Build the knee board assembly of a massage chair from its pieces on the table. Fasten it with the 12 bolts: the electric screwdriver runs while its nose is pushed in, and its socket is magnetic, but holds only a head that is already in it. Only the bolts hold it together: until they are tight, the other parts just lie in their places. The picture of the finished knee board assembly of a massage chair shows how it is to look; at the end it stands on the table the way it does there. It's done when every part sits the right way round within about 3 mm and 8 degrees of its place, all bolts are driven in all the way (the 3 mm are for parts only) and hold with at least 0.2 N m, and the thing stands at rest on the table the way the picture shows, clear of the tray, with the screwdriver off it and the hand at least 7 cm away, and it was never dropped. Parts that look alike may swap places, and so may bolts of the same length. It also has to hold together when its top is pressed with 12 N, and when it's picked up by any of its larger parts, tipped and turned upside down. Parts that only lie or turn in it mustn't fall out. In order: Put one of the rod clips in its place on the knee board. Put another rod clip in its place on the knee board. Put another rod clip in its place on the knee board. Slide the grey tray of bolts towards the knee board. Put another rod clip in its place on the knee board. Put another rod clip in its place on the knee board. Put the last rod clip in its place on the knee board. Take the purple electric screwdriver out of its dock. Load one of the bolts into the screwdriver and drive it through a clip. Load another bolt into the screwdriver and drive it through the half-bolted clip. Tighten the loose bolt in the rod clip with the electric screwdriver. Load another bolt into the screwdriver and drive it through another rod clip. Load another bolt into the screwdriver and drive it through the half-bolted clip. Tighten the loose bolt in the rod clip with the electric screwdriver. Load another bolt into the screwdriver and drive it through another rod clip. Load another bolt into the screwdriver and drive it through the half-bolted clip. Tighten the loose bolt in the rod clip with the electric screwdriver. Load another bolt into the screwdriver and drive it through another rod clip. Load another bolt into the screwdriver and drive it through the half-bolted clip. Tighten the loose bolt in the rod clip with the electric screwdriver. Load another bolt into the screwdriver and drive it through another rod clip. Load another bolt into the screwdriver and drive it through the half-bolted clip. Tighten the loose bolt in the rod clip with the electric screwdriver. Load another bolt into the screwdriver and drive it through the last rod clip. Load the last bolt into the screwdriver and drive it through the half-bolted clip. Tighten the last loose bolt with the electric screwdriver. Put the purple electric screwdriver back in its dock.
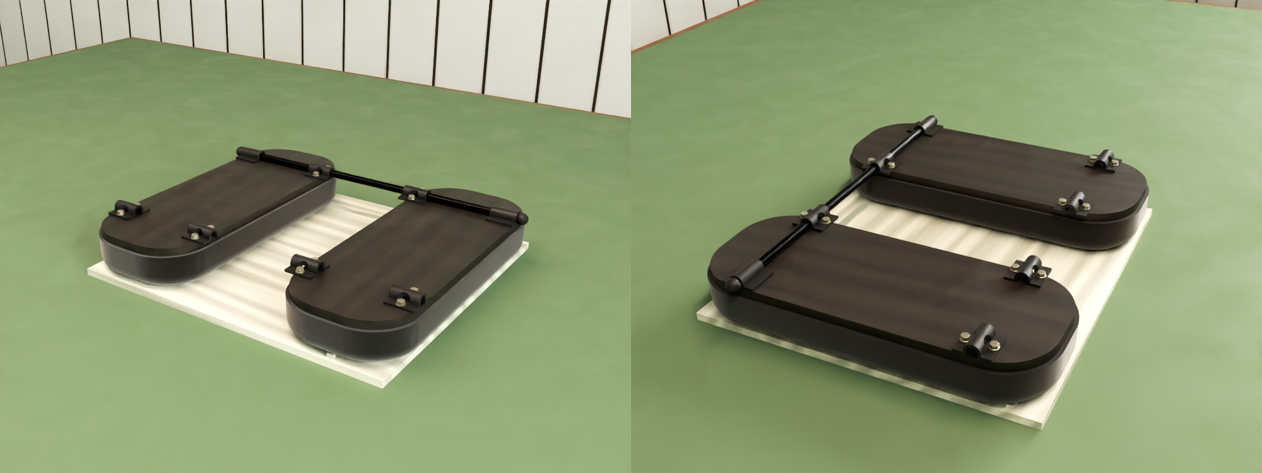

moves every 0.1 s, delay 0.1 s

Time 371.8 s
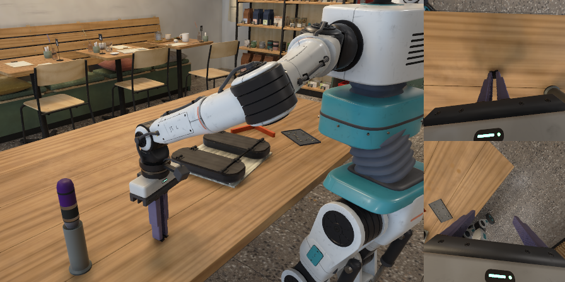C524 R682573594499600499598500482112e731530543 L468640424501600500448501415011e519538382

L500490500e505502497
L501480503500499500500
L502470510500496500500
L504464519500493500500
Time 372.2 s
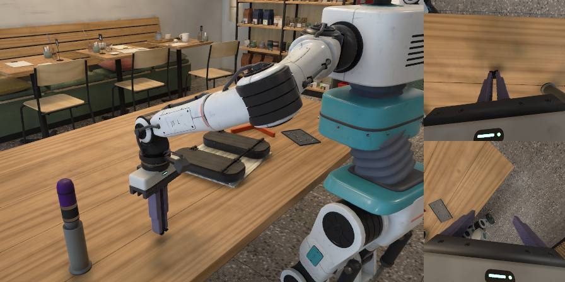C524 R682573594499600499598500482112e731530544 L468632426500600501450501413011e522538380

L506466529500488500500e494499503
Re500500500 L508472538500484499500
L510478544500483499500e480502513
L510482547500482500500
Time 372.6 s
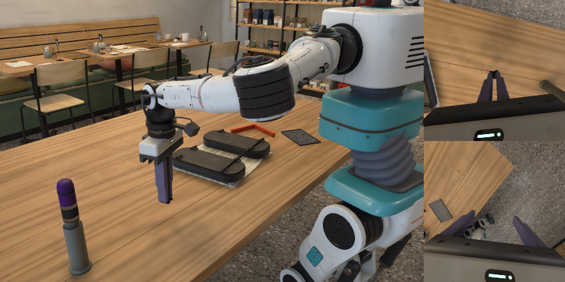C524 R682573594499600499598500482112e731530544 L471619442500600500470500405011e517537383

L510487547500482500500
L510489548500482499500
L509491550501481499500
L510492550501481500500
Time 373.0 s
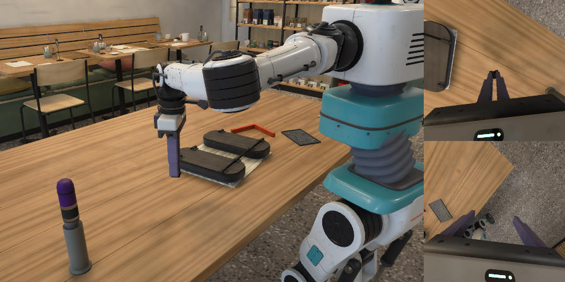C524 R682573594499600499598500482112e731529543 L475615460500600500493500400011e507536390

L511493549501482500500
L512494548501482500500
L512496548501481500500
L512497549500481500500
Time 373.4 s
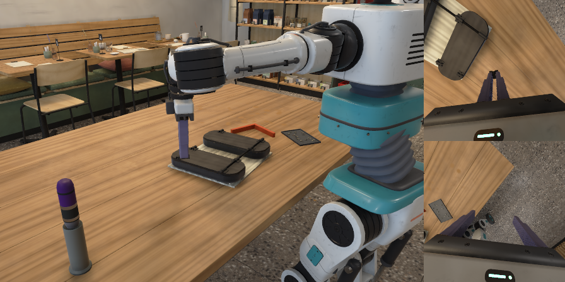C524 R682573594499600499598500482112e731529543 L480612484500600500525500403011e491532410

L513498550500482499500
L513500549501482500500
L511502548501482500500
L510503548501482500500
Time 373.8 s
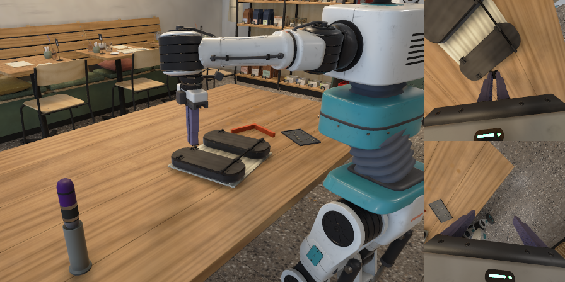C524 R682573594499600499598500482112e731529543 L485612505501600500550499413011e482530432

L509505549501482500500e494495550
L509506549501482501500
L509506549501481501500
L511508549501482500500
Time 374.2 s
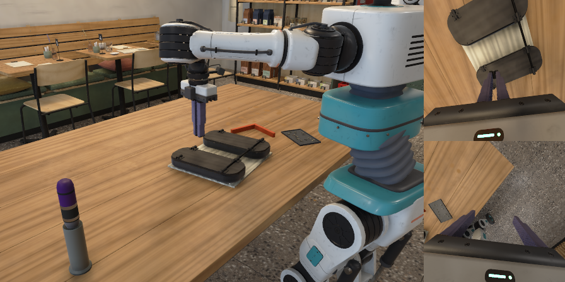C524 R682573594499600499598500482112e731530544 L489614527500600500572500431011e481529454

L511510546501485500500
L510511541501488500500
L508512533501492500500
L506513525501496501500
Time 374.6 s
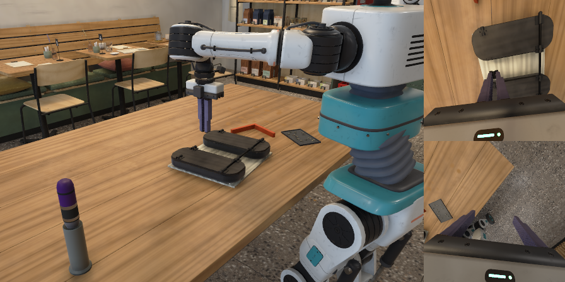C524 R682573594499600499598500482112e731530544 L493619545501600500584499445011e484532473

L503514514
L501512506e503502507
Re500500500
L500501500
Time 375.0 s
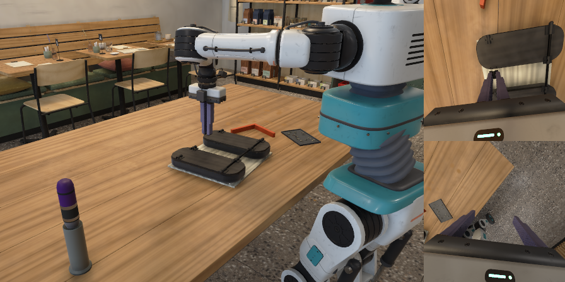C524 R681573594499600499598500482112e731530543 L494623549500600500584500446011e486534477

hold
hold
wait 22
L501501501
L502504504
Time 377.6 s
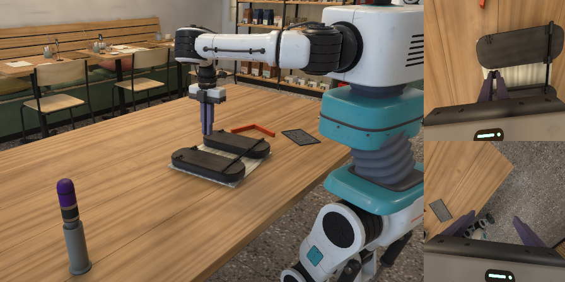C524 R682573594499600499598500482112e731530544 L494623549500600500584500446011e486534477

L504507507
L505510507499499500500
L504511505
L502510503
